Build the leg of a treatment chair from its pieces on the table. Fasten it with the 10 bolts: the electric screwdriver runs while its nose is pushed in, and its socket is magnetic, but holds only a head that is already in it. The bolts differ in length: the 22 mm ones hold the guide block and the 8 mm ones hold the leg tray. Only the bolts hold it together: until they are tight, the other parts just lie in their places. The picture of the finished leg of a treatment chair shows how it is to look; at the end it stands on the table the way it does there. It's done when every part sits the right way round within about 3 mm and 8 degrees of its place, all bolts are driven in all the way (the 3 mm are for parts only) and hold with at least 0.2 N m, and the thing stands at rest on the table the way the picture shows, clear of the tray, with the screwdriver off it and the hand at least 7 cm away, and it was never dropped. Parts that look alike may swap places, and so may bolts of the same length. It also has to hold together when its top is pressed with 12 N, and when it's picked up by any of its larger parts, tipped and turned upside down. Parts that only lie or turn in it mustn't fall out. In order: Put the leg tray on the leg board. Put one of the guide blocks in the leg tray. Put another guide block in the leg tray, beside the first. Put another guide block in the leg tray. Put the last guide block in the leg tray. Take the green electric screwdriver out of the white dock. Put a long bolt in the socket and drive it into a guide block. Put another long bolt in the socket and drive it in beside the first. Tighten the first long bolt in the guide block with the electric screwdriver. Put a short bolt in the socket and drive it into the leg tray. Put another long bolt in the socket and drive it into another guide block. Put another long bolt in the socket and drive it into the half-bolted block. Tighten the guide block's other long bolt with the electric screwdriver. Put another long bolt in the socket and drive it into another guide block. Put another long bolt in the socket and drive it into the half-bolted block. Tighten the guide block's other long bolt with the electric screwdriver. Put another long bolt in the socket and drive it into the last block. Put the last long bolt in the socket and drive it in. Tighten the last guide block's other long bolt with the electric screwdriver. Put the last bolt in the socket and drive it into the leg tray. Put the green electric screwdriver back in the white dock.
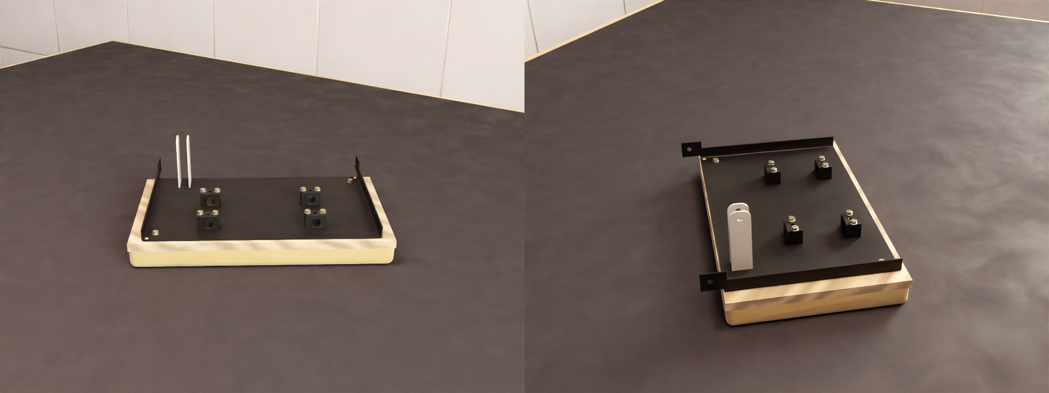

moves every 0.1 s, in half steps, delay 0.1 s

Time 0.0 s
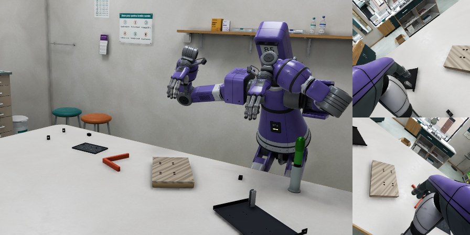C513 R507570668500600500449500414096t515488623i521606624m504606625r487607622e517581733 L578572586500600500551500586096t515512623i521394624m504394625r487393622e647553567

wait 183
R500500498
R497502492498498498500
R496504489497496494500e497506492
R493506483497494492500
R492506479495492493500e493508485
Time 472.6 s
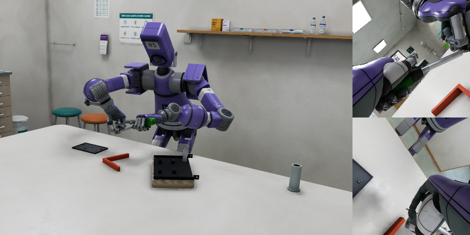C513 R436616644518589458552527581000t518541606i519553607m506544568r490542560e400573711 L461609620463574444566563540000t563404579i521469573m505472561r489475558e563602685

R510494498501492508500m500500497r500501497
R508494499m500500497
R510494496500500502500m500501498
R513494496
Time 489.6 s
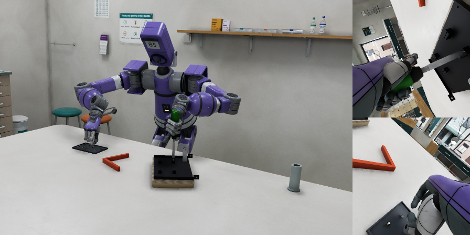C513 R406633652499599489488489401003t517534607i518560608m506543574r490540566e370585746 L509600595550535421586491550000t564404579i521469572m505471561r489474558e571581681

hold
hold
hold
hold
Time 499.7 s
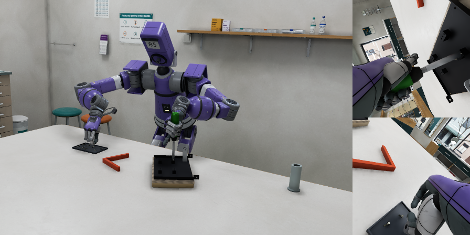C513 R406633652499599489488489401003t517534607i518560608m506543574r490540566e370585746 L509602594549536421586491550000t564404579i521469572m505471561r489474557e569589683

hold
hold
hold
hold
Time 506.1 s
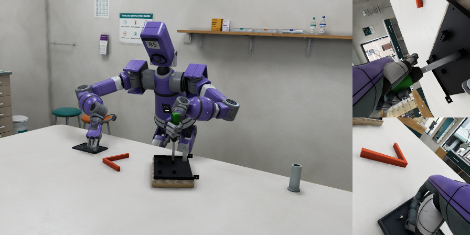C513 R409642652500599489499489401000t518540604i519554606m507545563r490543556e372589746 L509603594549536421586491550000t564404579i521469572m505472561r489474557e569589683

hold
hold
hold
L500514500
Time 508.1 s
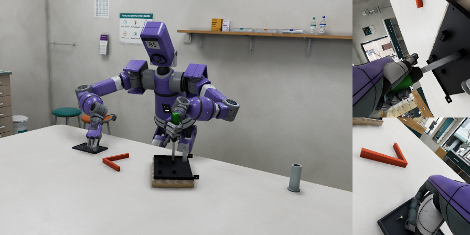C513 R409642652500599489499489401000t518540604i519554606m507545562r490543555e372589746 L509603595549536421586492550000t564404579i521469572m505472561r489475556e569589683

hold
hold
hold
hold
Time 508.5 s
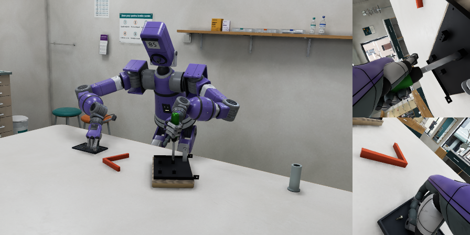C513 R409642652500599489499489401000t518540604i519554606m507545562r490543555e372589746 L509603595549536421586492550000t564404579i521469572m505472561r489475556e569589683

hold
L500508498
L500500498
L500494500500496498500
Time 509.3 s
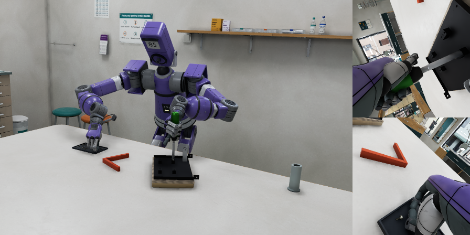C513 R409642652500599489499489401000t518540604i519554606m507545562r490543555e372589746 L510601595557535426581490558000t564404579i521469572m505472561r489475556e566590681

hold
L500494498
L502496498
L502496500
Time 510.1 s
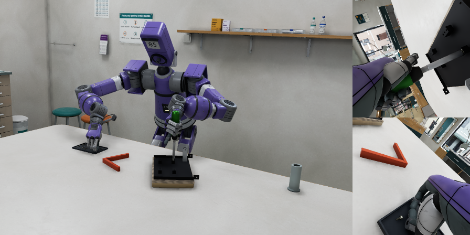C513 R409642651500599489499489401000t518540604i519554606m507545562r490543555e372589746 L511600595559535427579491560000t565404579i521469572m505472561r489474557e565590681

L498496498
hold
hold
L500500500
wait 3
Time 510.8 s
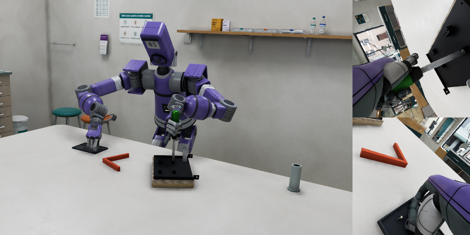C513 R409642651500599489499489401000t518540604i519554606m507545562r490543555e372589746 L511600595559535427579491560000t565404579i521469572m505472561r489474557e565590681

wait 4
L500498498
L499494496500502500500
L497488492500506500500
L497488484500512502500
L496490478500516502500e513484502
L497498480500514500500
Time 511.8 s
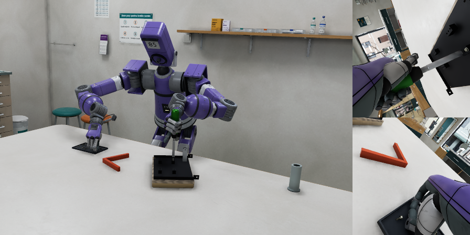C513 R409642651500599489499489401000t518540604i519554606m507545562r490543555e372589746 L510598594556535425582491557000t565404579i521469572m505472561r489474557e566589681

L498500486500510500500
hold
hold
hold
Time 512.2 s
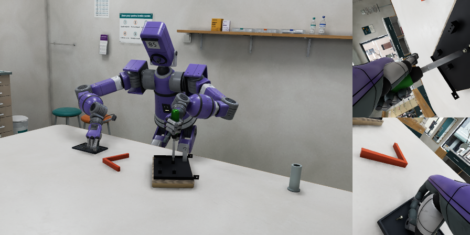C513 R409642651500599489499489401000t518540604i519554606m507545562r490543555e372589746 L510598591550534421586491551000t565404579i521469572m505472561r489474557e567587681

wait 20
L500504500
L498508500
L498510500
L498510500
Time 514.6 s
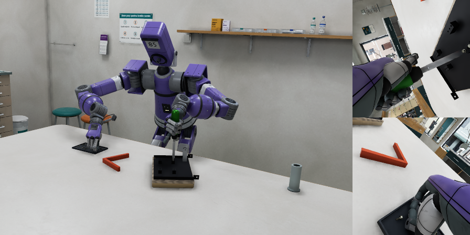C513 R409642651500599489499489401000t518540604i519554606m507545562r490543555e372589746 L510599591550534421586491551000t565404579i521469572m505472561r489474557e567588681

L498510500
L500508500
hold
hold
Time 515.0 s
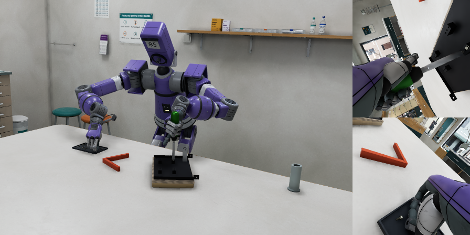C513 R409642651500599489499489401000t518540604i519554606m507545562r490543555e372589746 L510600591550534421586491551000t565404579i521469572m505472561r489474557e567588681

hold
R500500500 L500500498
hold
L498500500
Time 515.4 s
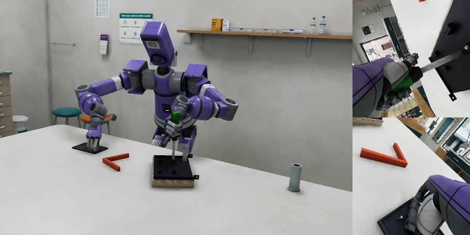C513 R409642652500599489499489401000t518540604i519554606m507545562r490543555e372589746 L510600591550535421586491551000t565404579i521469572m505472561r489474557e567588681

hold
hold
hold
hold
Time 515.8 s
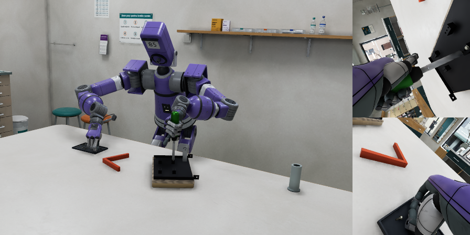C513 R409642652500599489499489401000t518540604i519554606m507545562r490543555e372589746 L510600591550534421586491551000t565404579i521469572m505472561r489474557e567588681

hold
hold
hold
L500508500
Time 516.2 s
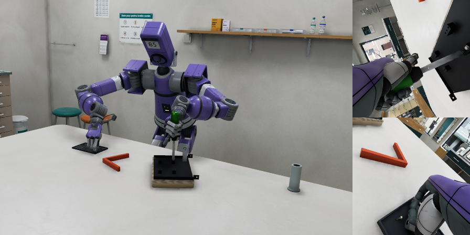C513 R409642652500599489499489401000t518540604i519554606m507545562r490543555e372589746 L509600591550534421586491550000t565404579i521469572m505472561r489474557e567588681

L500512500
L500520500
R500502498 L500520500
hold
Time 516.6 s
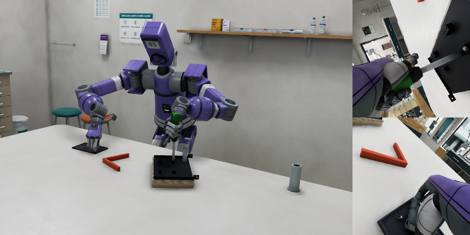C513 R409642652500599489499489401000t518540605i519554606m507545562r490543555e372589746 L510602591550534421586491550000t565404579i521469572m505472561r489474556e567589682

hold
hold
hold
hold
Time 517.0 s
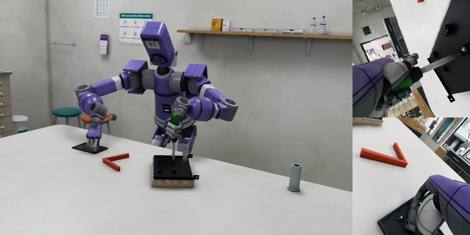C513 R409642652500599489499489401000t518540605i519554606m507545562r490543555e372589746 L510602591550535421586491550000t565404579i521469572m505472561r489475556e567589682

hold
hold
hold
Le489536508
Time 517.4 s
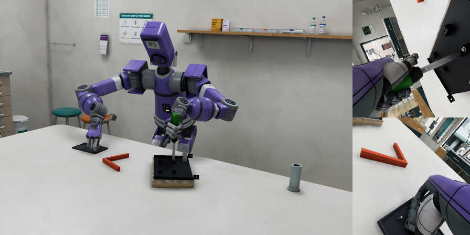C513 R409642652500599489499489401000t518540605i519554606m507545562r490543555e372589746 L510602591550535421586491550000t565404579i521469572m505472561r489475556e567589682

L498512500
hold
hold
hold
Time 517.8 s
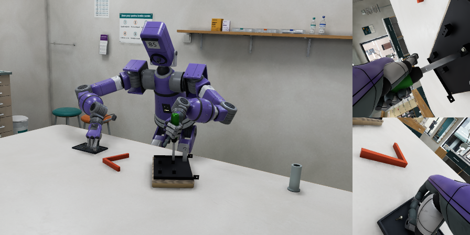C513 R409642652500599489499489401000t518540605i519554606m507545562r490543555e372589746 L510602591550535421586491550000t565404579i521469572m505472561r489475556e566593682

L498514500
hold
hold
L500514500
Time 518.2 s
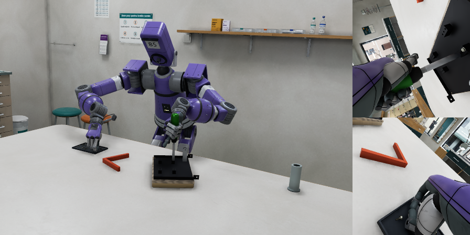C513 R409642652500599489499489401000t518540605i519554606m507545562r490543555e372589746 L509602591550535421586491550000t565404579i521469572m505472561r489475556e566593682

hold
hold
L498514500
Ri501496499 L498514500
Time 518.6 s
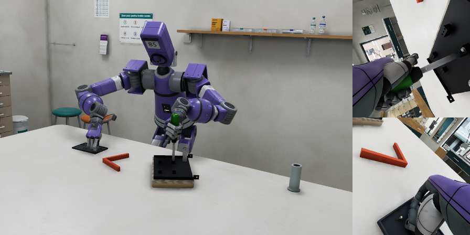C513 R409642652500599489499489401000t518540605i519554606m507545562r490543555e372589746 L510603591550535421586491551000t564404579i521470571m505472560r489475556e566593682

hold
hold
Ri500497498
hold
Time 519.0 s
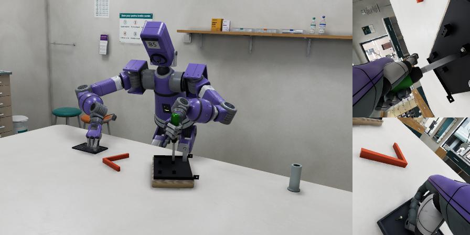C513 R409642651500599489499489401000t518540605i520553607m507545562r490543555e372589746 L510603591550535421586491550000t565404579i521470572m505472560r489475556e566593682

hold
hold
hold
hold
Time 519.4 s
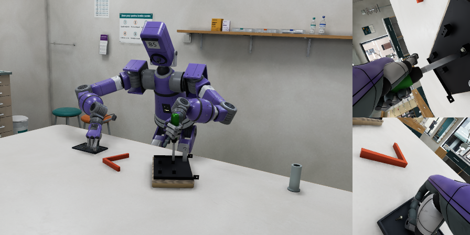C513 R409642652500599489499489401000t518540605i519553607m507545562r490543555e372589746 L510603591550535421586491550000t565404579i521470572m505472560r489475556e566593682

hold
hold
L498510500
L498504500
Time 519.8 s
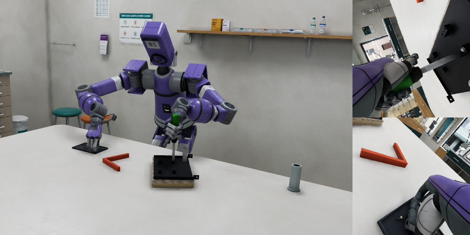C513 R409642652500599489499489401000t518540605i519553607m507545562r490543555e372589746 L510603591550535421586491550000t565404579i521470572m505472560r489475556e566593682

L498500500
L498498500
L498498500
hold
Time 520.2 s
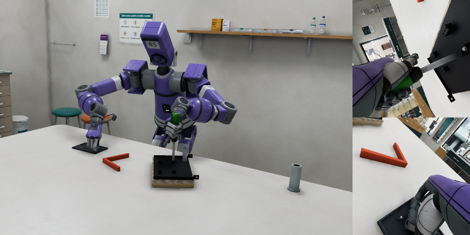C513 R409642651500599489499489401000t518540605i519553607m507545562r490543555e372589746 L510601591550535421586491550000t565404579i521470572m505472560r489475556e566593682

L498504500
L498510502
Rt500504498 L498516502
L500518500
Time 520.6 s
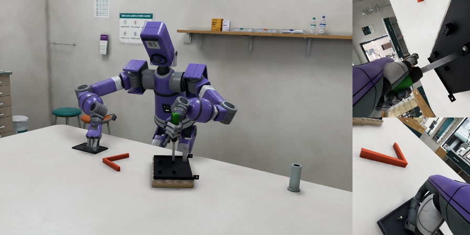C513 R409642651500599489499489401000t518540605i519553607m507545562r490543555e372589746 L509602591550534421586491550000t565404579i521470572m505472560r489475556e566593682

L500516500
Li501499495
hold
hold
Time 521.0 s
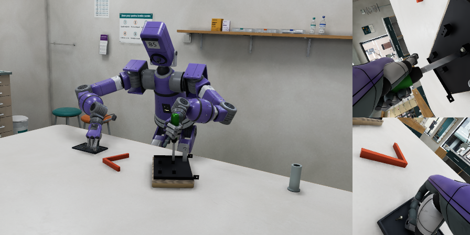C513 R409642652500599489499489401000t518540605i519553607m507545562r490543555e372589746 L510603591550535421586491551000t564404579i521470572m505472560r489475556e566593683

hold
hold
hold
hold
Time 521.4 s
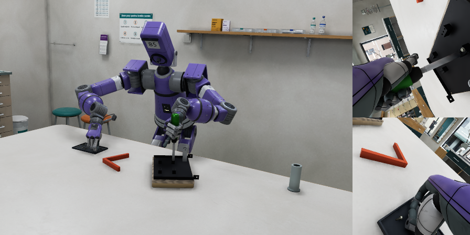C513 R409642652500599489499489401000t518540605i519553607m507545562r490543555e372589746 L510603591550535421586491550000t564404579i521470572m505472560r489475556e566593683

hold
hold
hold
hold
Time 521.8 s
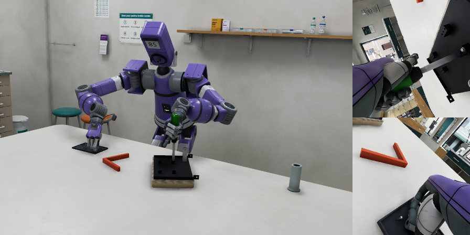C513 R409642652500599489499489401000t518540605i519553607m507545562r490543555e372589746 L510603591550535421586491550000t564404579i521470572m505472560r489475556e566593683

hold
hold
hold
hold
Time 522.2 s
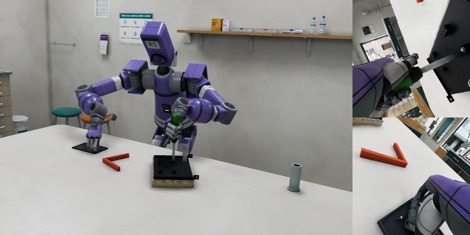C513 R409642652500599489499489401000t518540605i519553607m507545562r490543555e372589746 L510603591550535421586491550000t564404579i521470572m505472560r489475556e566593683

hold
hold
hold
hold
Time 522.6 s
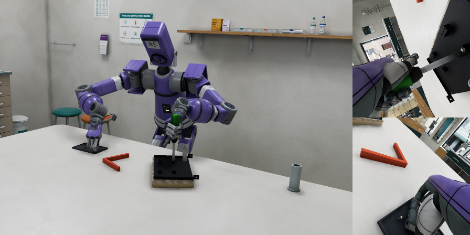C513 R409642652500599489499489401000t518540605i519553607m507545562r490543555e372589746 L510603591550535421586491550000t564404579i521470572m505472560r489475556e566593683

hold
hold
hold
hold
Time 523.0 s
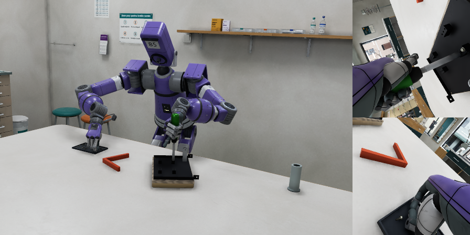C513 R409642652500599489499489401000t518540605i519553607m507545562r490543555e372589746 L510603591550535421586491550000t564404579i521470572m505472560r489475556e566593683

hold
hold
hold
hold
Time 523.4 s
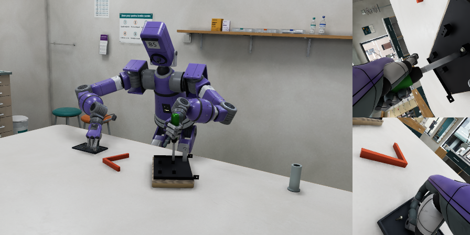C513 R409642652500599489499489401000t518540605i519553607m507545562r490543555e372589746 L510603591550535421586491550000t564404579i521470572m505472560r489475556e566593683

hold
hold
hold
hold
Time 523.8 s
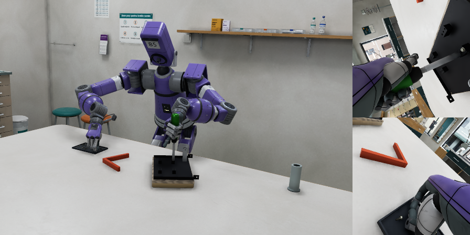C513 R409642652500599489499489401000t518540605i519553607m507545562r490543555e372589746 L510603591550535421586491550000t564404579i521470572m505472560r489475556e566593683

hold
hold
hold
hold
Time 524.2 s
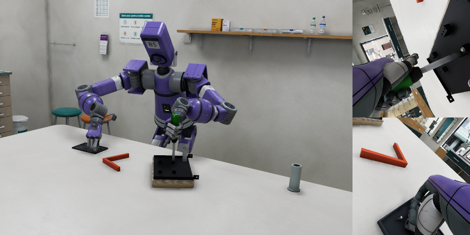C513 R409642652500599489499489401000t518540605i519553607m507545562r490543555e372589746 L510603591550535421586491550000t564404579i521470572m505472560r489475556e566593683

hold
hold
hold
hold
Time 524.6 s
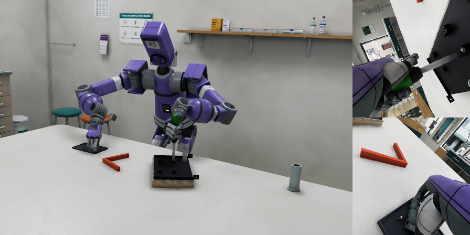C513 R409642652500599489499489401000t518540605i519553607m507545562r490543555e372589746 L510603591550535421586491550000t564404579i521470572m505472560r489475556e566593683

hold
hold
hold
hold
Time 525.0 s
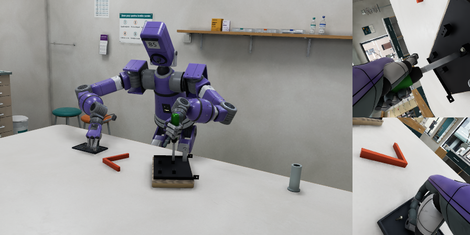C513 R409642652500599489499489401000t518540605i519553607m507545562r490543555e372589746 L510603591550535421586491550000t564404579i521470572m505472560r489475556e566593683

hold
hold
hold
hold
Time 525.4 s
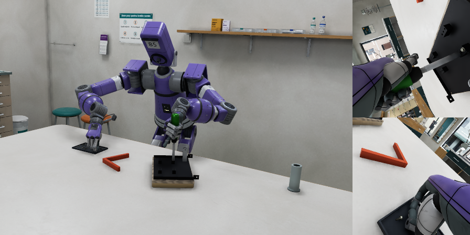C513 R409642652500599489499489401000t518540605i519553607m507545562r490543555e372589746 L510603591550535421586491551000t564404579i521470572m505472560r489475556e566593683

hold
hold
hold
hold
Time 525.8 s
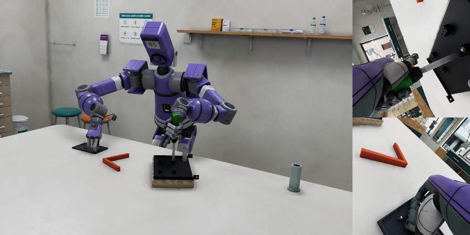C513 R409642652500599489499489401000t518540605i519553607m507545562r490543555e372589746 L510603591550535421586491551000t564404579i521470572m505472560r489475556e566593683

hold
hold
hold
L498508500
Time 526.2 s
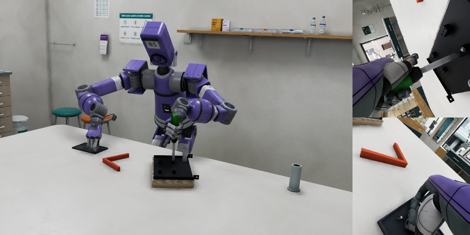C513 R409642652500599489499489401000t518540605i519553607m507545562r490543555e372589746 L510603591550535421586491550000t564404579i521470572m505472560r489475556e566593683

L498500500
L500494500500498500500
L502494502500492500500
L503496504500486500500
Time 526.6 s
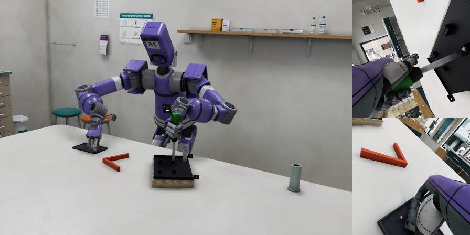C513 R409642651500599489499489401000t518540605i519553607m507545562r490543555e372589746 L510602591551535421585491551000t565404579i521470572m505472560r489475556e565593682

L503494504500482500500
L503494504500484500500
hold
L500494500
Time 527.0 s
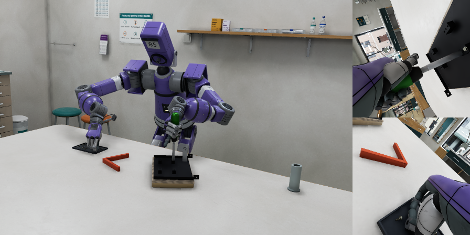C513 R409642651500599489499489401000t518540605i519553607m507545562r490543555e372589746 L511601592559534427580490560000t565404579i521469572m505472561r490475556e562594681

Lr499497494
L500494500
L500494502
hold
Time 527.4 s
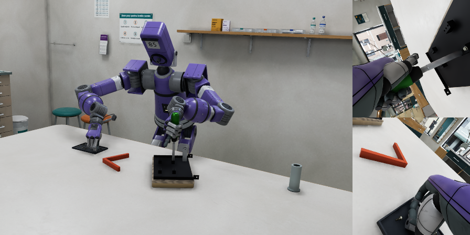C513 R409642651500599489499489401000t518540605i519553607m507545562r490543555e372589746 L511601592559534427579490560000t565404579i521469572m505472561r490475556e562594681

L498496502
L498496500
L498492500
hold
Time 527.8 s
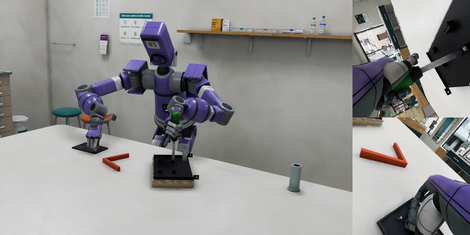C513 R409642651500599489499489401000t518540605i519553607m507545562r490543555e372589746 L511601592559534427579491560000t565405579i521469572m505472561r490475556e562594681

hold
hold
L500500500
hold
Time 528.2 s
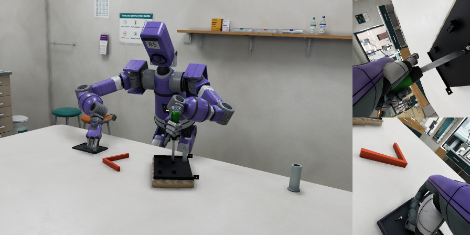C513 R409642651500599489499489401000t518540605i519553607m507545562r490543555e372589746 L511600592559534427579491560000t565405579i521469572m505472561r490475556e562593681

hold
Ri501497499
hold
Rt501505497i501496499
